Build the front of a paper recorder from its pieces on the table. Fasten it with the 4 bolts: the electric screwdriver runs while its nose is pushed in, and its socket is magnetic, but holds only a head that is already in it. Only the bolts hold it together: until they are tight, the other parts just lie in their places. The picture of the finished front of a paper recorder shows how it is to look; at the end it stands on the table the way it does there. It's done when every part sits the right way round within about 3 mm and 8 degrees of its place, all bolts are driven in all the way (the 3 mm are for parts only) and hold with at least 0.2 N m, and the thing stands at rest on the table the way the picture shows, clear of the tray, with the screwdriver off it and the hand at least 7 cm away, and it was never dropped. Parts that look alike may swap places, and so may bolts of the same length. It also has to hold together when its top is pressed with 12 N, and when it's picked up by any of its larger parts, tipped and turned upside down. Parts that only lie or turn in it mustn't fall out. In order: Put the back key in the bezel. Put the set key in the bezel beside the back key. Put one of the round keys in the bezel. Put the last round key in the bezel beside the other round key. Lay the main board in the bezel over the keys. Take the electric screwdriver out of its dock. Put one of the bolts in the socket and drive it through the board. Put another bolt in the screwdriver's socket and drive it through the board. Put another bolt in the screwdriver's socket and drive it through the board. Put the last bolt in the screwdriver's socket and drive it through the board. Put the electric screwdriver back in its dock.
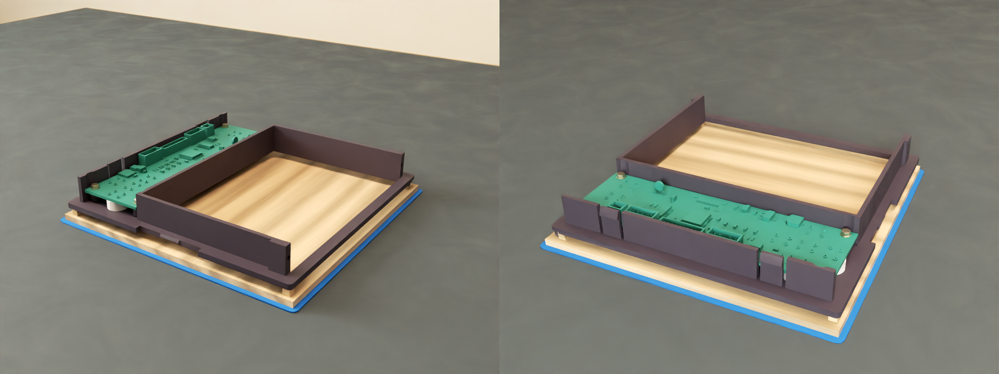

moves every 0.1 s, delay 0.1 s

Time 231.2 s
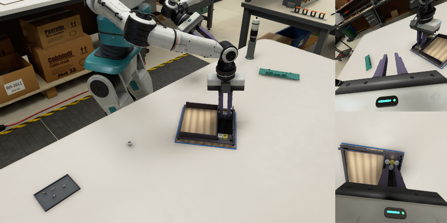C537 R556672470509600500598491483016e479579456 L551628528574547452437525426027e545591621

R496502500500500503500
R497502500500500506500
R498502500501500507500
R499502500501500506500
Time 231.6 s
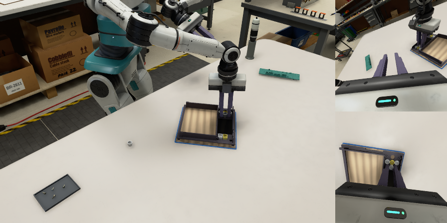C537 R556672470505600500598495483016e481580457 L551628528574547452437525426027e545591621

R500502499500500504500
R500502499500500502500
hold
hold
